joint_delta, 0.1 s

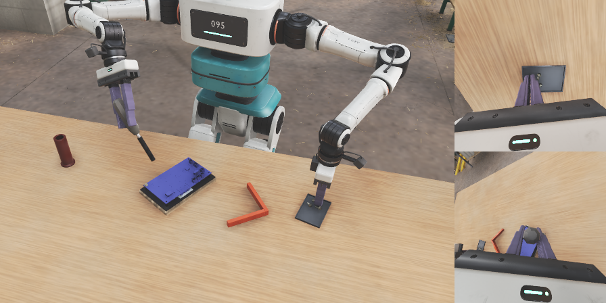R joints 95 48 -86 110 -99 60 -107, 549 -98 253, 47 41 -78, 0 -88 -47, 30. L joints 78 81 -100 103 -96 69 -65, 379 453 16, 0 -1 -100, 100 4 0, 4. Torso joints 335. Base. Camera 1254 525 893, -71 -31 -64, -41 91 1

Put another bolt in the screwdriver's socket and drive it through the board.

R500501501501501500500470 L501500500501500501500496 B500500500
